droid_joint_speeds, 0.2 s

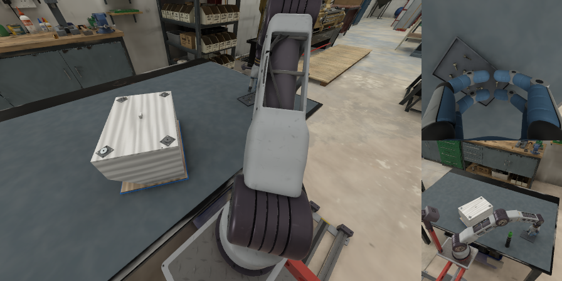R joints 53 49 65 3 63 1, 764 -572 36, 8 -3 -100, 57 -82 7, 6, tips 18 -11 130, 18 11 130, -18 11 130, -18 -11 131. Torso joints 228. Base. Camera 311 137 441, 53 -45 -72, -65 -76 0

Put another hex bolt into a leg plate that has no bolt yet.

[0.00, 0.01, -0.01, 0.00, 0.00, 0.00, 0.95, 0.000, 0.000, 0.000, 0.000, 0.000, 0.000, 0.000, 0.000, 0.000, 0.000, 0.000, 0.000, 0.000, 0.000, 0.229, 0.00]
